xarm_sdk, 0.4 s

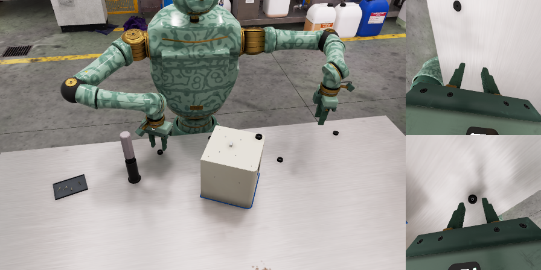R 386 -168 801, -1 0 -100, -44 -90 0, 40. L 395 469 908, -1 -1 -100, 99 -11 -1, 38. Base. Camera 1318 -65 1667, -75 6 -66, 8 100 0
right.set_servo_cartesian([385.5, -167.5, 801.3, 179.7, 0.4, -26.3])
right.set_gripper_position(307)
left.set_servo_cartesian([394.6, 468.7, 908.5, -179.7, 0.7, 83.9])
left.set_gripper_position(297)
base.move(0.0, 0.0, 0.0)

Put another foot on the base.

right.set_servo_cartesian([385.1, -167.0, 801.4, 179.9, 0.3, -26.2])
left.set_servo_cartesian([357.9, 545.5, 862.8, -179.7, 0.4, 108.2])
left.set_gripper_position(328)
